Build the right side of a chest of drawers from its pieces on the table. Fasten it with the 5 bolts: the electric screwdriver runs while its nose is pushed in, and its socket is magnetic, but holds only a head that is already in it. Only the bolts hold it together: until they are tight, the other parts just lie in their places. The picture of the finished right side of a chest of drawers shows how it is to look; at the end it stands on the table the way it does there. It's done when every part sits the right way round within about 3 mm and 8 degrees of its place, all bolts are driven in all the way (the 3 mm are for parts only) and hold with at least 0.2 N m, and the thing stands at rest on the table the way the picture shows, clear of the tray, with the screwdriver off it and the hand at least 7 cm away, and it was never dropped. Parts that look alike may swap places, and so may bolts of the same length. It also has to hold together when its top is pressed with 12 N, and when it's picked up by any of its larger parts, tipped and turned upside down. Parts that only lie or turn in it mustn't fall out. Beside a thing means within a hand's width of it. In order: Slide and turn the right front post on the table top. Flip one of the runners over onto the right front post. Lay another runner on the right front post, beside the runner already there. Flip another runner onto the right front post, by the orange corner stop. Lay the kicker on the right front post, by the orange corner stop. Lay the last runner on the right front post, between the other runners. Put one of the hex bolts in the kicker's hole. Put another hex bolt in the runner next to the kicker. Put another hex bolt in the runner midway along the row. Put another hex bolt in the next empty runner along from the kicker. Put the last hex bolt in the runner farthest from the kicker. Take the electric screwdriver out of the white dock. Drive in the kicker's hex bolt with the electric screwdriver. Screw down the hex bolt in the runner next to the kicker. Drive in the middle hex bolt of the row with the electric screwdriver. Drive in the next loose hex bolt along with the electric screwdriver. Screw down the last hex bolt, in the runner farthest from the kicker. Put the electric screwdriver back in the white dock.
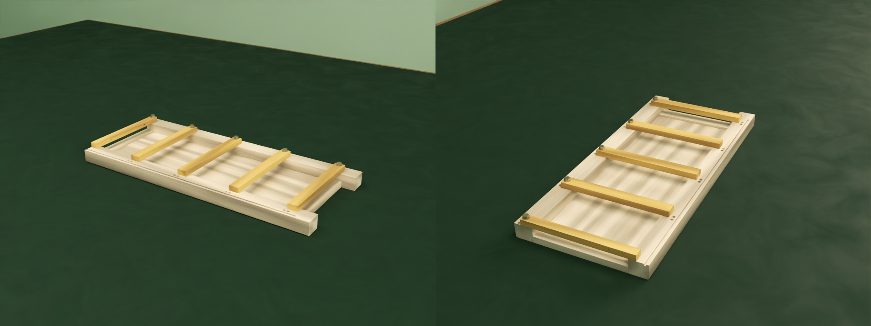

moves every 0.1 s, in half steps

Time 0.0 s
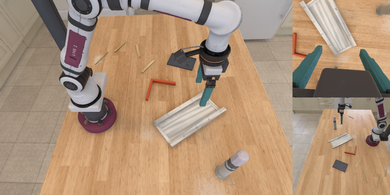C555 R537616333500600502495502400080

hold
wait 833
R500496500
R500480500
R498474506500498500492
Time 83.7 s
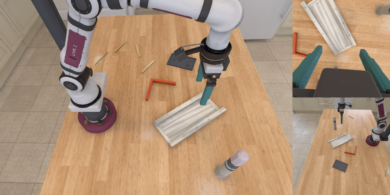C555 R537614333500600502495502400080

R494502520498486502500
R492540532494476504481
R492570536494474508500
R492582536496474510489
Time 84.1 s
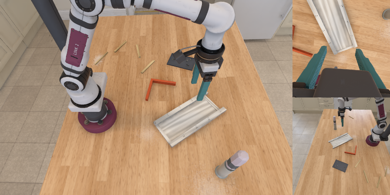C555 R535623339496600498510498401054

R492586536498474512500
R494586536498476512492
R494586536498476512500
R492586536500476510495
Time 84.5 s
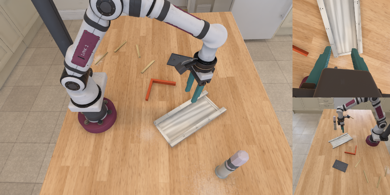C555 R534641347487599494528498404038

R492588536500478510500
R492588534500478508500
R492588532500478506500
R494582530500478504500
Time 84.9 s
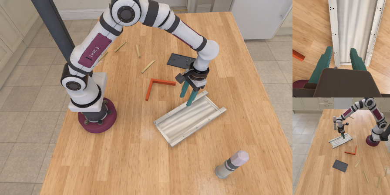C555 R532660354482598491543500410038

R496572526500480504500
R496558520502484502503
R498544514
R498530508500496498495
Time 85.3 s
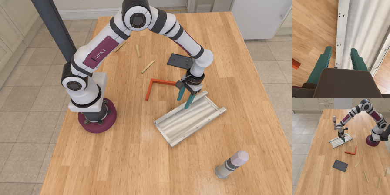C555 R531671357481598490552501414041

hold
R500504500500500500500
hold
hold
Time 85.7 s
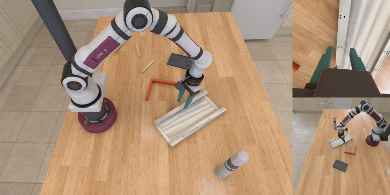C555 R531672357482598490552501415035

hold
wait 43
R500506502500500500497
R500516504
R500526504500500500506
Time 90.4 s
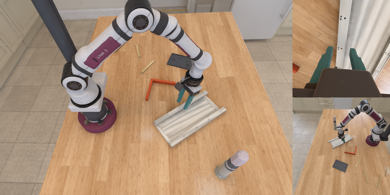C555 R531675358481598490552501414031

R500530502
R500528500
R500522500
R500514500
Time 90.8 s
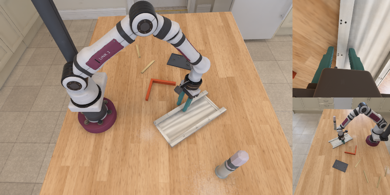C555 R531679358481598490552501415031

hold
hold
hold
R500500500500500500468
hold
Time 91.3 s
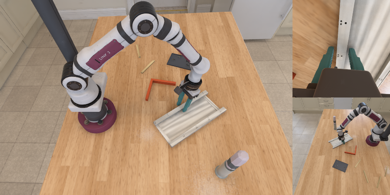C555 R531680358482598490552501415031

hold
hold
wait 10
R500500498500502500500
R498496498500508500500
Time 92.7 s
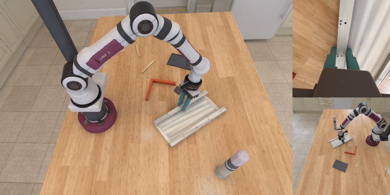C555 R531680358481598490552501414019

R498494498500516500500
R502494498500524500500
R506496498500534500500
R510498498500544500500
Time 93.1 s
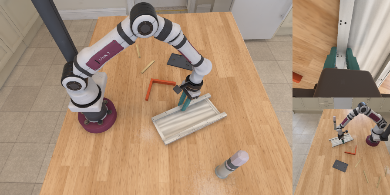C555 R531679358480598493536501407019

R512498500500548498500
R514498498498550498500
R516498496498550500500
R518498494500550500500
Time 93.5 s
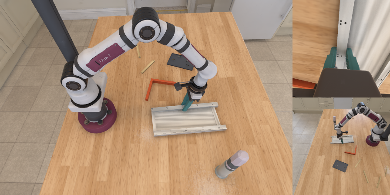C555 R534679357479598500501500400019

R518500492500550498500
R516500490500550498500
R516498488500552498500
R516498486500552500500
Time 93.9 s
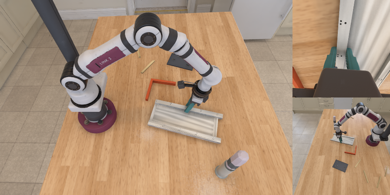C555 R538679356481598509464501407019

R514500484500550500500
R510500484500548500500
R508500482498548500500
R504500484498544500500
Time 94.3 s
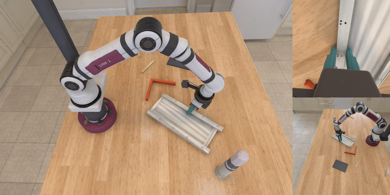C555 R541679352485598515433501426019

R498500490500536500500
R490500500500524500500
R482502508500514500500
R484504510
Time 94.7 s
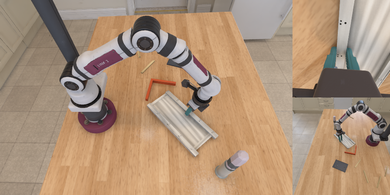C555 R539680352488598517419501441019

R490504510
hold
R498498502
R500498500500502500500
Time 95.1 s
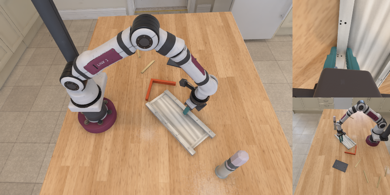C555 R538680353488598517419501441019

hold
R500500500
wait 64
R498498502
R494498506
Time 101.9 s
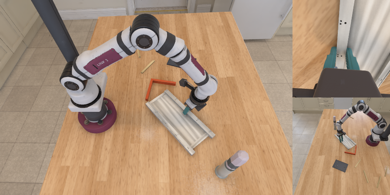C555 R538680353489598518419501442019

R492500510
R492500510
R494498506
hold
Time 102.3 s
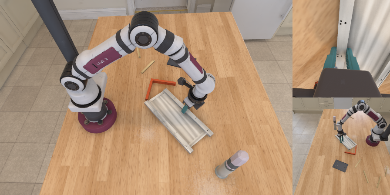C555 R536680355489598518419501442019

hold
R500500500
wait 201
R500500500500500500515
hold
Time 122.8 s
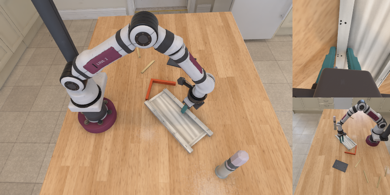C555 R536680355489598518419501442030

hold
hold
R500498500
R498482500
R498464504498500502500
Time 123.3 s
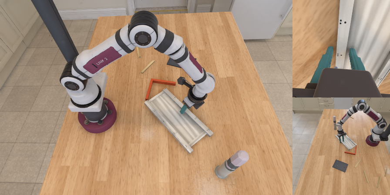C555 R536679355489598518419501442034

R490452522496510510500
R480452546492522518500
R470462564484530526500
R464472574478530530500
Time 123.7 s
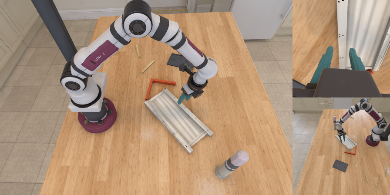C555 R532669363480597513412488453034

R462482578474528530500
R461486582472526526500
R459492586468524522500
R457494588466522520500
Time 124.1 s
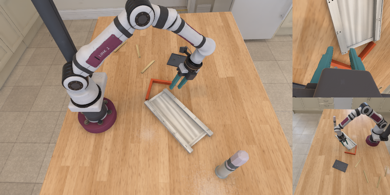C555 R525666378465594501410467472034

R457498586464520516500
R457500582462520510500
R455502582460520504500
R453504582460520500500
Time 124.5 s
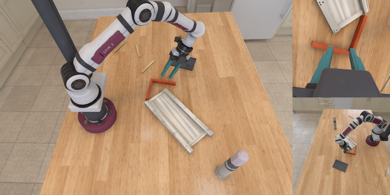C555 R515666397455587478411454500034

R450508578460520494500
R450510574460522490500
R452514572460526484500
R454516572460528480500
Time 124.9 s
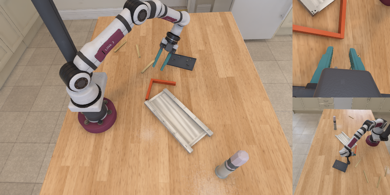C555 R505668413456580460411464527034

R458518568460532476500
R460522560462534474500
R466524548468534474500
R474522536476530476500
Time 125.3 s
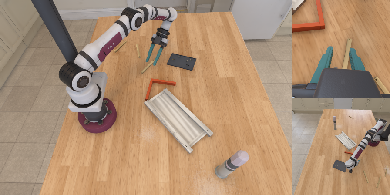C555 R497672425459575448416492554034

R482522526486520484500
R490524518
R494516508500504498500
R498506502
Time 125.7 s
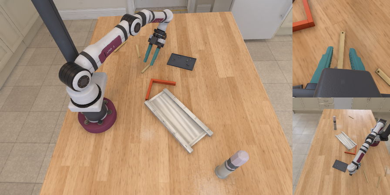C555 R494676429460574446421502561034

hold
hold
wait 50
R500500500500500500490
R498506498
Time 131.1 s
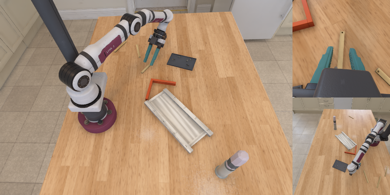C555 R494676429460574447421501562034

R494516494
R494522492
R496522496
R498516500
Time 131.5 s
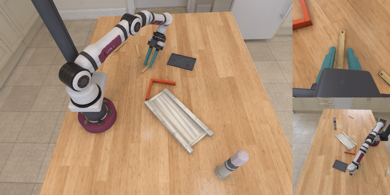C555 R493680428460574447421501562024

R500508500500500500500
R500502500
R500500500500500500476
hold
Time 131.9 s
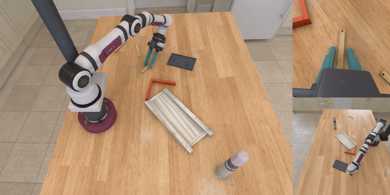C555 R493681428459574447421501562024

hold
hold
hold
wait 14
R500486500
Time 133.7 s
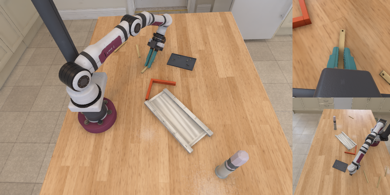C555 R493681428460574447421501562010

R502468500
R510448496506498506500
R518436486514496512500
R530436478526494520500
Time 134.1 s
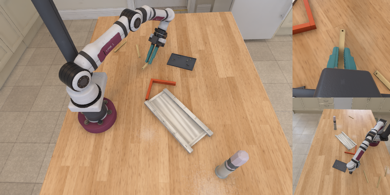C555 R495672427457576450421495561010

R542444472538492526500
R548456468546492528500
R552464464550494524500
R556470460552494518500
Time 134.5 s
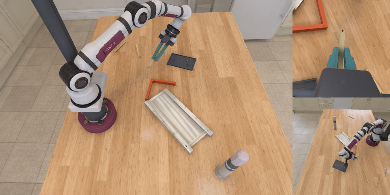C555 R505662421446579473422463550010

R558474458552494514500
R558478458552496508500
R558482458554496502500
R560488458552496496500
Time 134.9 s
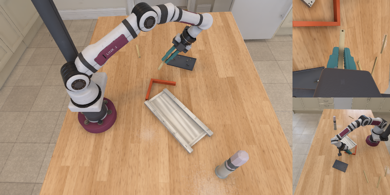C555 R517657412441581503423443528010

R564492456552496492500
R566494456550494486500
R568498456550494480500
R566502456548494476500
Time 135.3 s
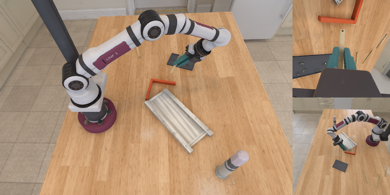C555 R531655402447579531417444504010

R566506456546494472500
R564512456544494468500
R564516454542494466500
R562522458540494464500
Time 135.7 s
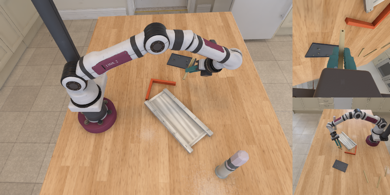C555 R544657393462575554408465484010

R558530464536492460500
R548534470532492460500
R538536476526494466500
R526534484516496478500
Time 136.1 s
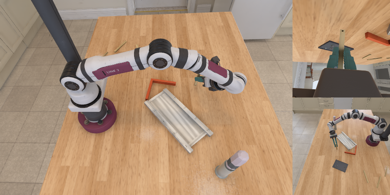C555 R554663386478568570404495474010

R518530490
R510522494
hold
hold
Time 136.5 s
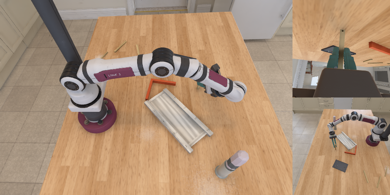C555 R557668384480567572404500473010

hold
hold
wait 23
R500502500
R500504500
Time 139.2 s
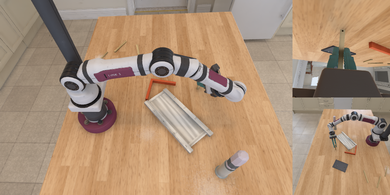C555 R556668384480567571404500473010

R500504500
R500504500
R500504500
R500504500500500500514
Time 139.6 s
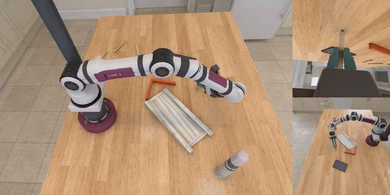C555 R556669384480567572404500473010

R500502500500500500513
hold
hold
R500498500498500498500
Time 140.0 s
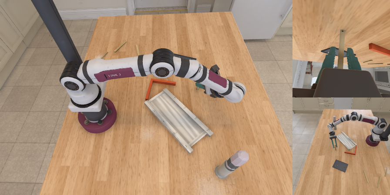C555 R556669384480567571404500473023

R502498500486500496500
R502496500472500492500
R500496500456500486500
R498496500442500484500
